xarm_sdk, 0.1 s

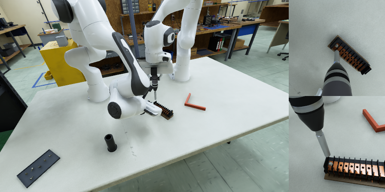R 432 -74 882, -54 69 -49, 82 55 -13, 10. L 357 -9 989, 0 0 -100, 42 91 0, 35. Camera 993 -254 1360, -78 21 -59, 31 95 -7
right.set_servo_cartesian([431.7, -74.3, 882.4, -165.2, -59.5, 111.0])
right.set_gripper_position(106)
left.set_servo_cartesian([356.8, -9.2, 989.0, 179.8, 0.0, 155.2])
left.set_gripper_position(377)

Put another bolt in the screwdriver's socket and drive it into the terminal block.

right.set_servo_cartesian([452.7, -119.7, 902.5, -160.1, -53.3, 104.0])
left.set_servo_cartesian([366.8, -11.5, 1001.7, 179.8, 0.0, 156.9])
left.set_gripper_position(4)
